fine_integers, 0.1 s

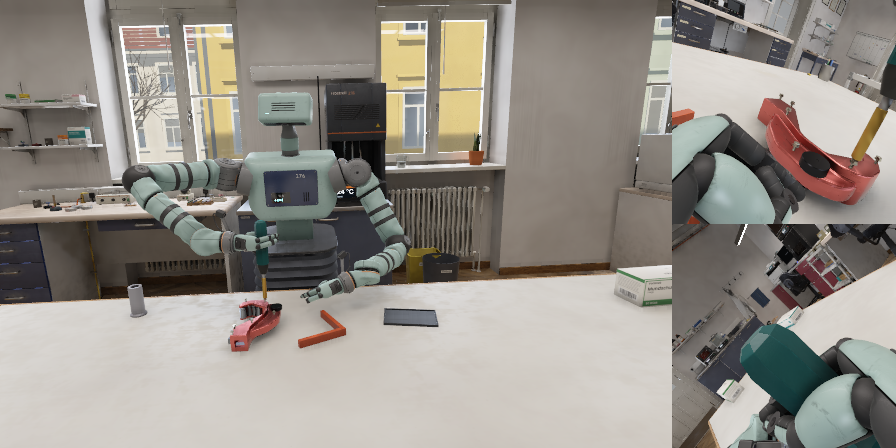R 409 -37 234, -50 87 1, 86 50 -11, 0, tips 12 37 102, 18 39 104, 6 39 103. L 424 36 54, -32 -86 -39, -93 37 -5, 0, tips 17 -37 68, 15 -40 104, 5 -37 62. Base. Camera 1517 77 515, -97 5 -22, 6 100 -3
40862,-3693,23439,-8803,-13448,-7359,0,1224,3668,10182,1758,3896,10381,564,3886,10264,42419,3609,5413,11357,-17301,8053,0,1735,-3747,6780,1454,-3983,10416,510,-3657,6246,0,0,0

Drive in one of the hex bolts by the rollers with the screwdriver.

40711,-3675,23526,-8834,-13495,-7341,10,1917,5656,9205,1465,1145,8392,431,3391,9926,42411,3616,5421,11357,-17303,8054,0,1733,-3715,6791,1446,-3992,10417,475,-3660,6264,3,-16,-1
